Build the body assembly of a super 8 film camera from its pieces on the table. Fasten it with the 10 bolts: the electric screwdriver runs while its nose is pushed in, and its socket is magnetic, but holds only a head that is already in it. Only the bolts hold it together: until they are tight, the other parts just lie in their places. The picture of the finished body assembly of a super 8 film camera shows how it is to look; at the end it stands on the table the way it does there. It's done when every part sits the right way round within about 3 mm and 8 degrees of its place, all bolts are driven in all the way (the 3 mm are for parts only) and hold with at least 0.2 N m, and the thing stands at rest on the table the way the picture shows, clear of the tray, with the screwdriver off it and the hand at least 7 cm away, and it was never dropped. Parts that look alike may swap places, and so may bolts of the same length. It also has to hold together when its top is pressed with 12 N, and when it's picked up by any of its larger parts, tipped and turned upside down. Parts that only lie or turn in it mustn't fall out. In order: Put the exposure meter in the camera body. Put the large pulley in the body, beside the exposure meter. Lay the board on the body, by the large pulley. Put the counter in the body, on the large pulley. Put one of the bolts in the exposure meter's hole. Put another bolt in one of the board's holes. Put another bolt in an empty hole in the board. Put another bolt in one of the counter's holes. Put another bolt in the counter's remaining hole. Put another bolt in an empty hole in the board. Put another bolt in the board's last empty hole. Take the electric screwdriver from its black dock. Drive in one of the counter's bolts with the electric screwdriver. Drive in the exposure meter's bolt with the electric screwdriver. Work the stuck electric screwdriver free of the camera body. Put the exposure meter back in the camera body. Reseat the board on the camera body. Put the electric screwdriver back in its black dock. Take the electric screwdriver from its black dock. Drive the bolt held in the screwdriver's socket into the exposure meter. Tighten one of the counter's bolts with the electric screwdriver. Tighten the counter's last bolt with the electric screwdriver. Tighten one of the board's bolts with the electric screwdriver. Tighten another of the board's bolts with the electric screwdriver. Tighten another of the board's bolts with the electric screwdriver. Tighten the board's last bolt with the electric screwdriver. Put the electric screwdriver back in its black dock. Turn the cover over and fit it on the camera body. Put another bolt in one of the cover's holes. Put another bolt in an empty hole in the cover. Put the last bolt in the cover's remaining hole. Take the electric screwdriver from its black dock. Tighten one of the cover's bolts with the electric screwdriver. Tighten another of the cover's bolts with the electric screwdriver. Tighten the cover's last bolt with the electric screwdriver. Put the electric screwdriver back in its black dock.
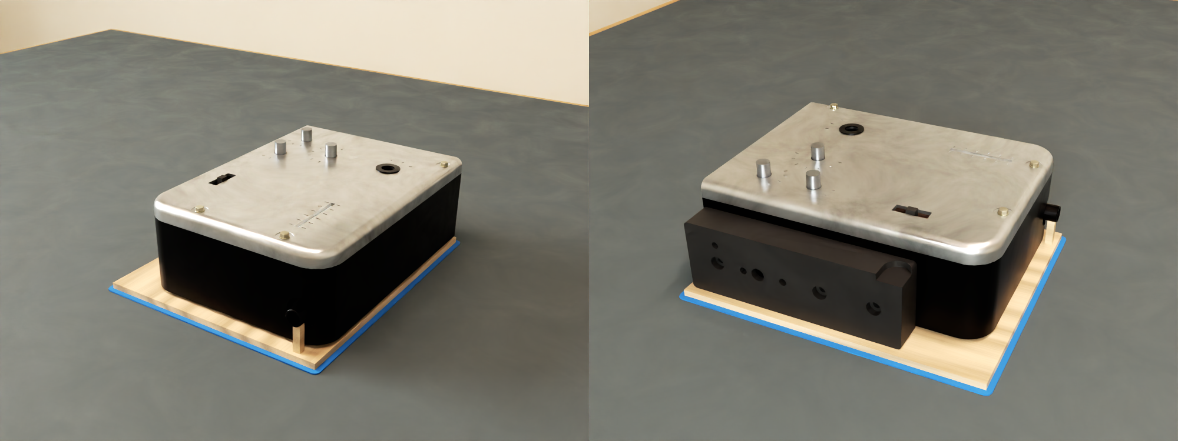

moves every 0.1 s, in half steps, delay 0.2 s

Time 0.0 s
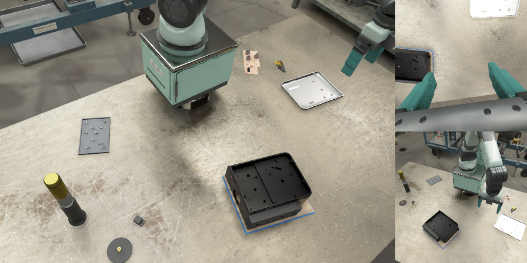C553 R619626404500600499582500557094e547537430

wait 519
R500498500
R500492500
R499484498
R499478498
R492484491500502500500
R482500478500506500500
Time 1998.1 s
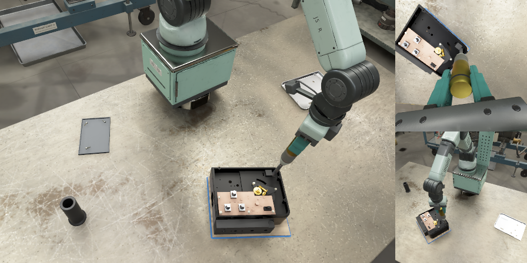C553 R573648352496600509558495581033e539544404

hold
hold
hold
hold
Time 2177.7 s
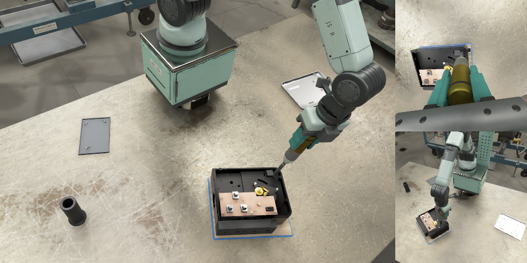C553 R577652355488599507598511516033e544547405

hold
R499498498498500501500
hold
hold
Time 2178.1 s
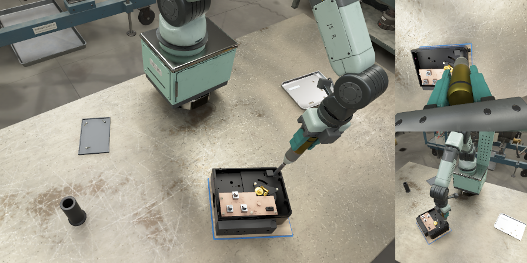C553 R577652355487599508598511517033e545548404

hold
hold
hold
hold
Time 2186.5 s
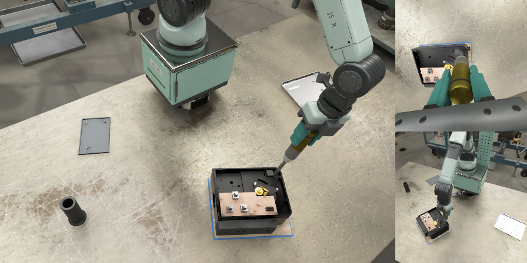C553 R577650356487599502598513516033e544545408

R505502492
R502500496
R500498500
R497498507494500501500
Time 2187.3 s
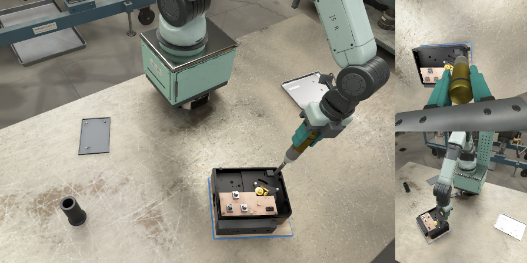C553 R578650356486599503598513516033e545546407

R502498499498498504500
R505500492501500506500
R505500492503500505500
R502498496
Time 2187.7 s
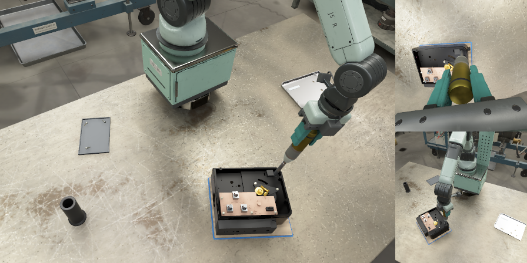C553 R578650356487599503598513516033e545545407

hold
hold
hold
hold
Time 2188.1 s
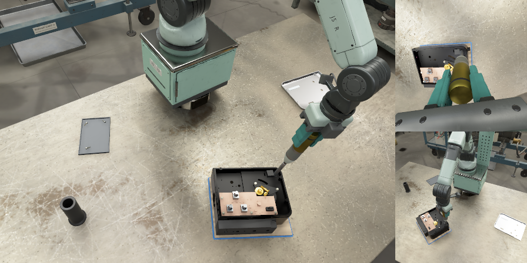C553 R578650356487599504598513516033e545546407

hold
hold
hold
hold
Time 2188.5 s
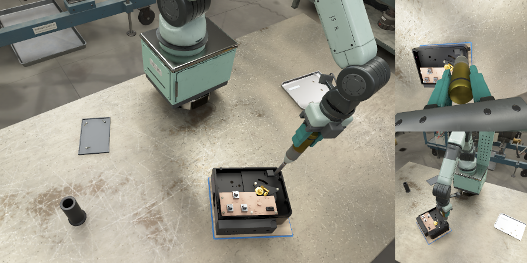C553 R578650356486599504598513516033e545546407

R500502500
R500500500
hold
hold
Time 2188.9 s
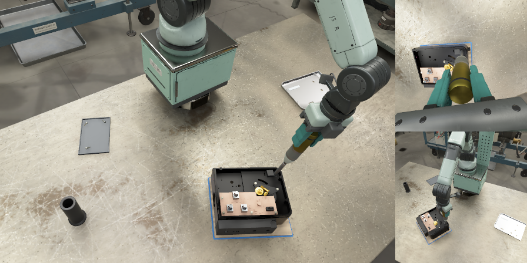C553 R578650356486599504598513516033e545546407

hold
hold
hold
hold
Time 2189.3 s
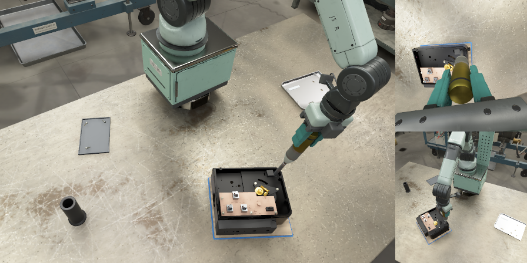C553 R578650356486599504598513516033e545546407

hold
R500502500
R500500500
hold
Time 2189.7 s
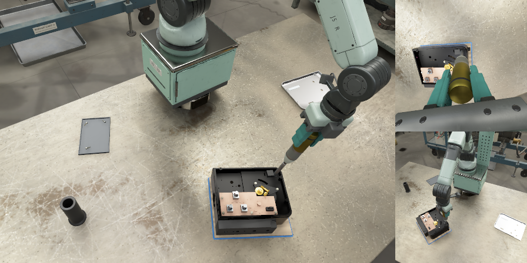C553 R578650356486599504598513516033e545546407

hold
hold
hold
hold
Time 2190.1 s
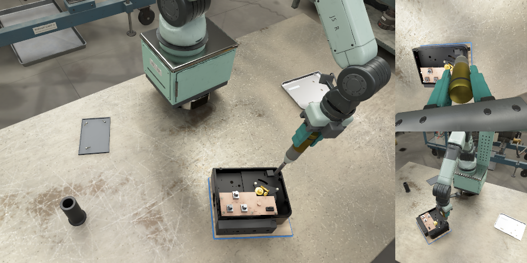C553 R578650356486599504598513516033e545546407

hold
hold
hold
hold
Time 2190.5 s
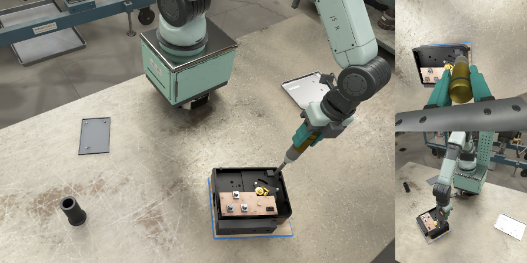C553 R578649356486599504598513516033e545546407

hold
hold
R500502500
hold
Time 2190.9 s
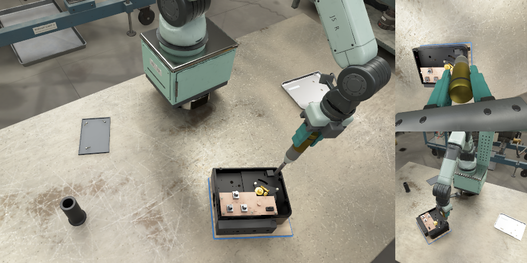C553 R578649356486599504598513516033e545546407

R500500500
hold
hold
hold
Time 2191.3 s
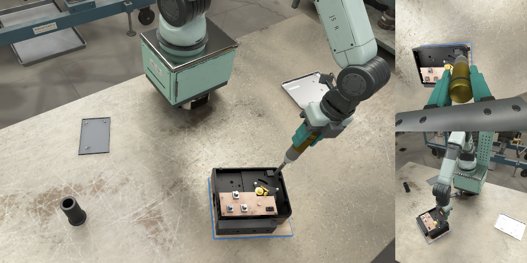C553 R578649356487599504598513516033e545546407

hold
hold
hold
hold
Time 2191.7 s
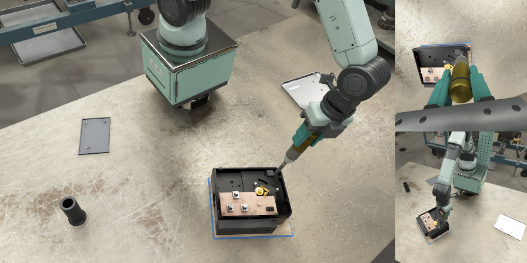C553 R578649356486599504598513516033e545546407

R500502500
hold
hold
hold
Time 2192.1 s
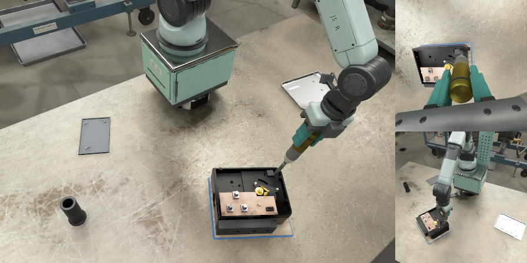C553 R578649356486599504598513516033e545546407

hold
hold
hold
hold
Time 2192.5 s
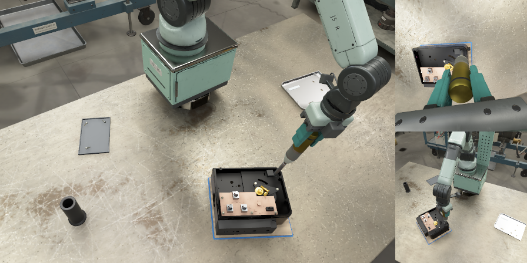C553 R578649356487599504598513516033e545546407

hold
hold
R500498500
hold
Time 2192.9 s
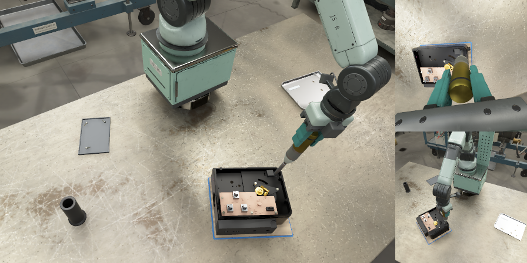C553 R578649356486599504598513516033e545546407

hold
hold
hold
R503498501
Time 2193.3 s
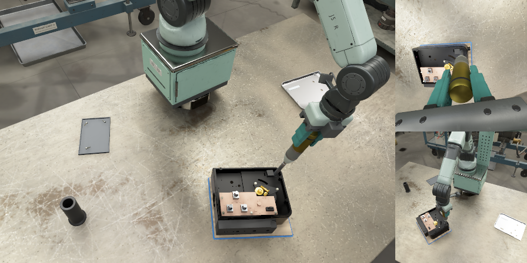C553 R578649356487599504598513517033e544545407

hold
hold
hold
hold
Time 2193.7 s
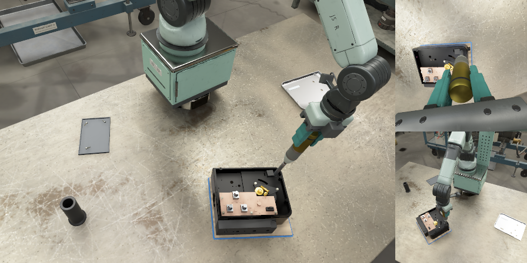C553 R578649356486599504598513517033e545546407

hold
hold
hold
hold
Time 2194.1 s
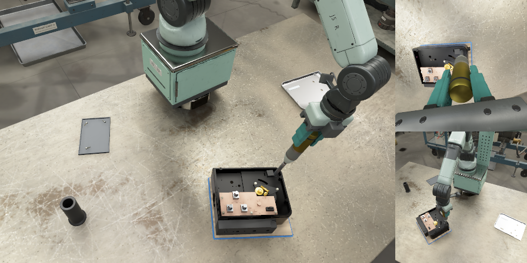C553 R578649356486599504598513516033e545546407

R499498498
R499496498499500503500
R499496498499500503500
R497496499
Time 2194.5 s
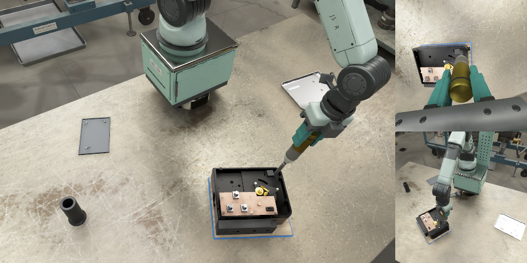C553 R578649356487599504598512516033e545546407

R497500499
R499498498
hold
hold
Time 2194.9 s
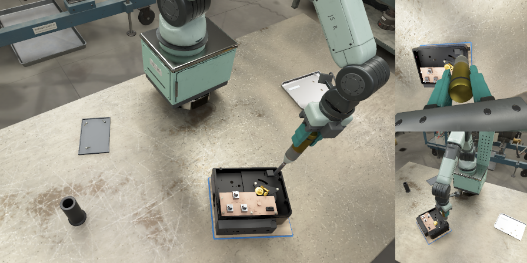C553 R577649355487599505598512517033e544545407

hold
hold
hold
hold
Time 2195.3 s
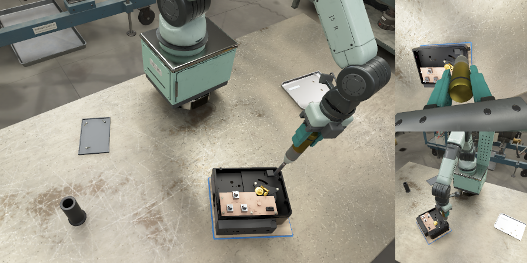C553 R578649355487599505598512516033e544546407

R497498499499500503500
R497498499500500500500
R497498499500500500500
R497498499500500500500
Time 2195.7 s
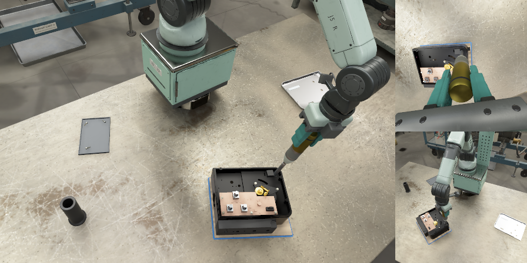C553 R577649355488599505598511516033e544545406

hold
hold
hold
hold
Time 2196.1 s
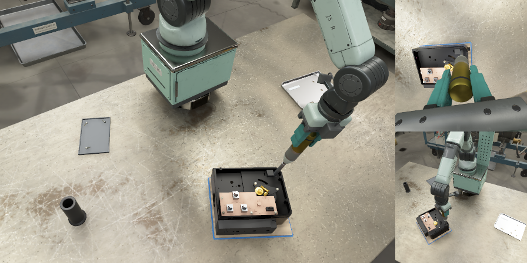C553 R577649355489599505598510516033e543545406

hold
hold
hold
R500502500500500500510
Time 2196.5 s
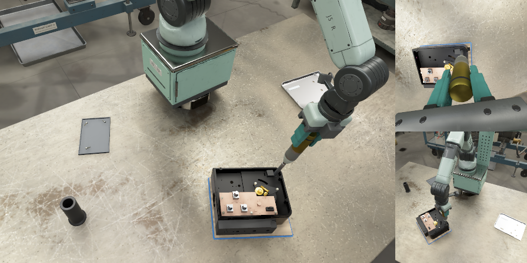C553 R577649355488599506598510516032e543545406

hold
hold
hold
hold
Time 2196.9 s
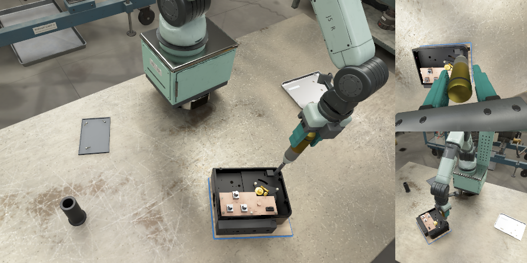C553 R577649355489599506598510516042e543545406

hold
hold
hold
hold
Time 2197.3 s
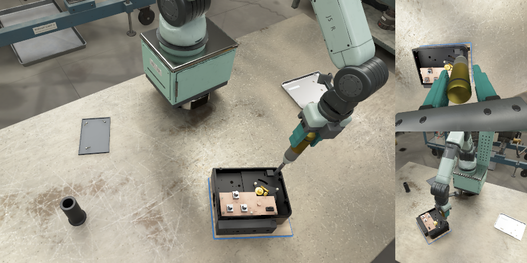C553 R577649355488599506598510516042e543545406

hold
hold
hold
hold
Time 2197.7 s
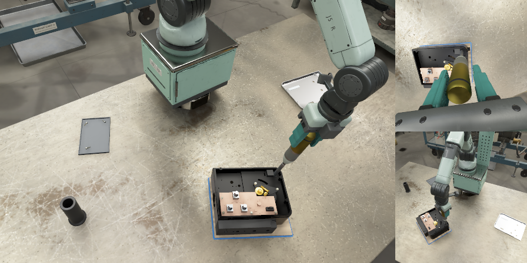C553 R577649355488599506598510516042e543545406

hold
hold
hold
hold
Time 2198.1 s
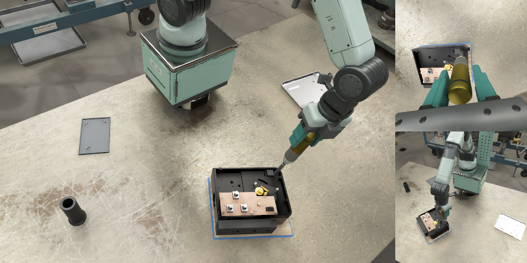C553 R577649355488599506598510516042e543545406

hold
hold
hold
hold
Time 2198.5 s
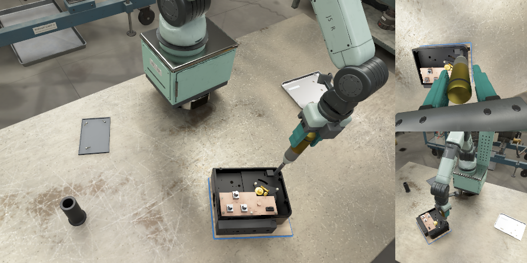C553 R577649355489599506598510516042e543545406

hold
hold
hold
hold
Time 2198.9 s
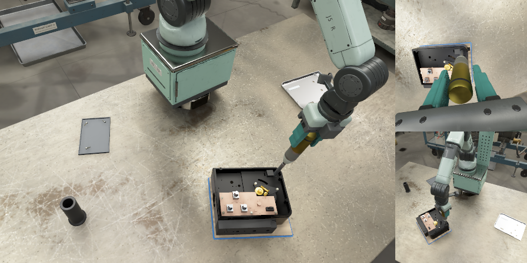C553 R577649355489599506598510516042e543545406

hold
hold
hold
hold
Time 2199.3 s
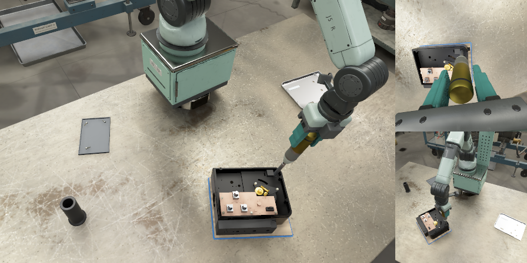C553 R577649355488599506598510516042e543545406

hold
hold
hold
hold
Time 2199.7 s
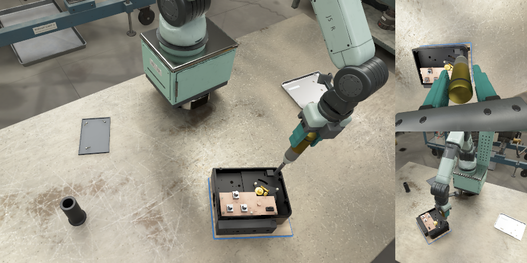C553 R577649355488599506598510516042e543545406

hold
hold
hold
hold
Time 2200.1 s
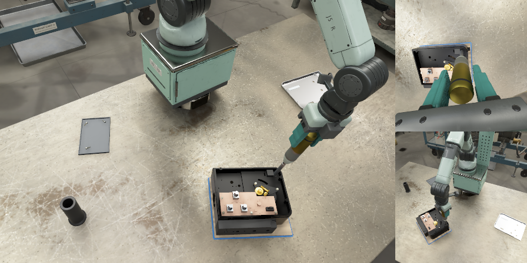C553 R577649355488599506598510516042e543545406

hold
hold
hold
hold
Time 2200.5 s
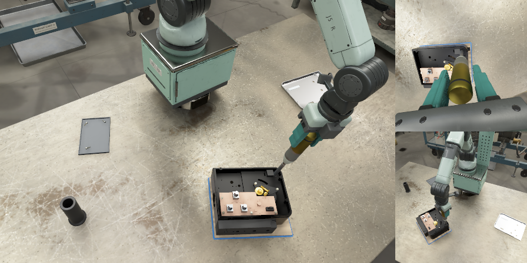C553 R577649355488599506598510516042e543545406

hold
hold
hold
hold
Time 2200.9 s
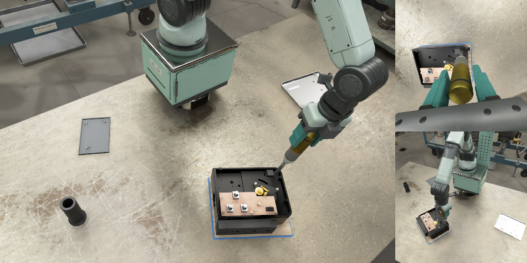C553 R577649355488599506598510516042e543545406

hold
hold
hold
hold
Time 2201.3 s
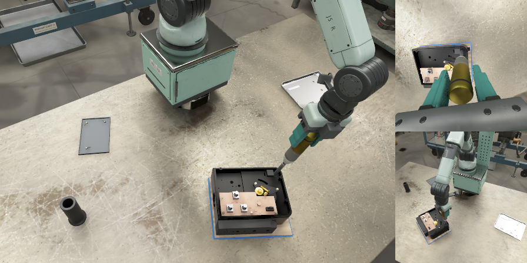C553 R577649355488599506598510516042e543545406

hold
R500502500500492500500
R500504500502480499500
R499506498502470499500
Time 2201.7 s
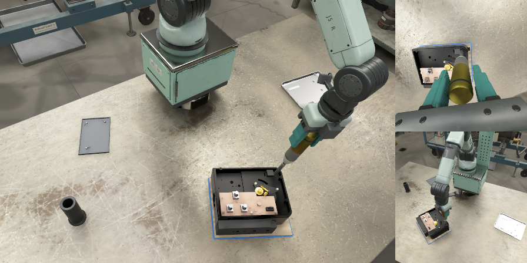C553 R577649355488599505598510517042e543545406

R499506498503466498500
R499506498503466498500
R499506498503466498500
R497506499503466498500
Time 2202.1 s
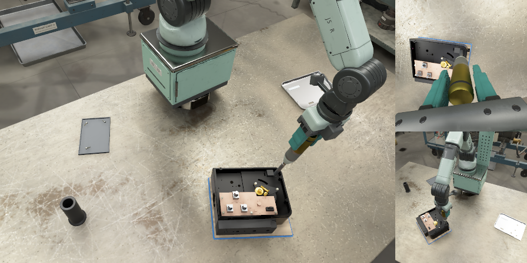C553 R577650355488599505592509538042e542545405

R497506499503468498500
R500506500502466496500
R499506498503466498500
R499506498503466498500
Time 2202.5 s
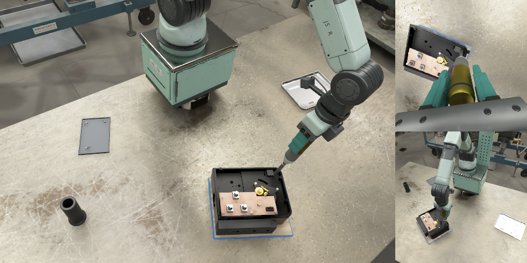C553 R577652355489599504579506560042e541546403

R500506500503468498500
R500506500503466498500
R499508498503466498500
R497508499502468496500
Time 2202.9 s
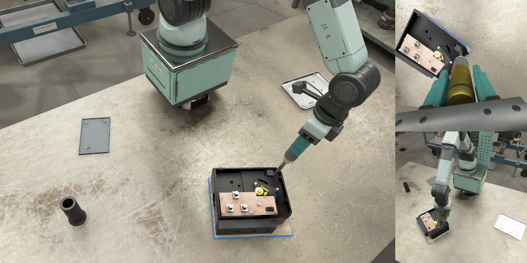C553 R577653355489599504562503579042e539546401

R497506499502468496500
R500506500503466498500
R499506498503466498500
R500506500502472499500
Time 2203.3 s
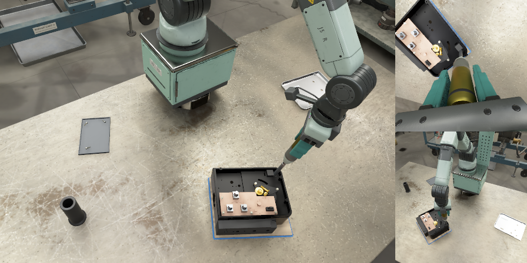C553 R576655355491600504540501592042e537546399

hold
R500500500500496500500
hold
R500500500
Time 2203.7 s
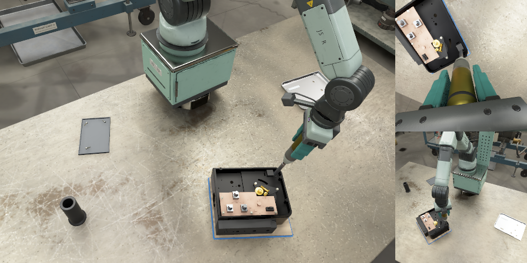C553 R576655355491600503525499597042e536547398

hold
hold
hold
hold
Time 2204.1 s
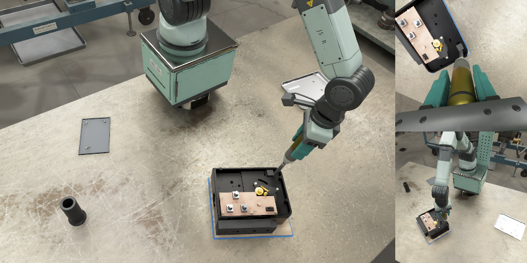C553 R576655355491600503525499597042e536547398

hold
hold
hold
hold
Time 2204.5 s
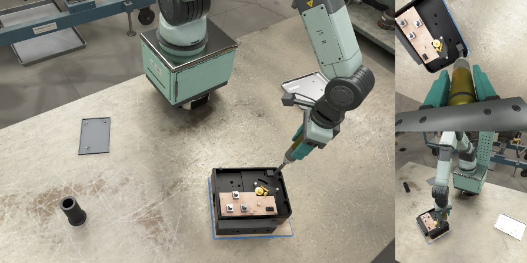C553 R576655355491600503525499597042e536547398

hold
hold
hold
hold
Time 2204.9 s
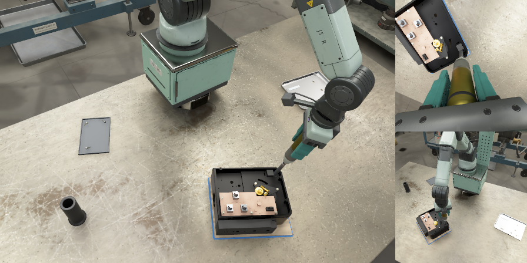C553 R576655355491600503525499597042e536547398

hold
hold
R500500500500500500460
R500500500500500500460
